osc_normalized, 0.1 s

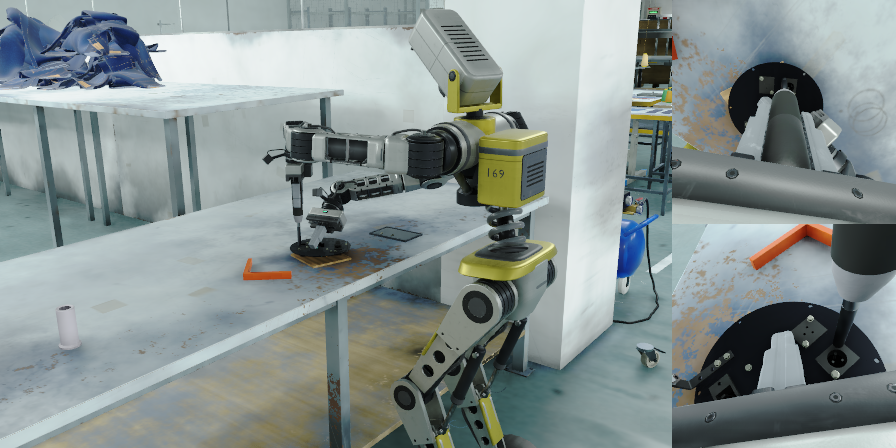R 511 99 43, -14 81 -57, 99 17 0, 0. L 559 105 167, 0 -1 -100, 53 -85 1, 30. Base. Camera -795 1528 649, 62 -73 -27, -77 -64 -3

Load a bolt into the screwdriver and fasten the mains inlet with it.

[0.000, 0.000, 0.000, 0.000, 0.000, 0.000, 0.99, -0.002, 0.001, 0.026, 0.000, 0.000, 0.000, 0.63, 0.000, 0.000, 0.000]
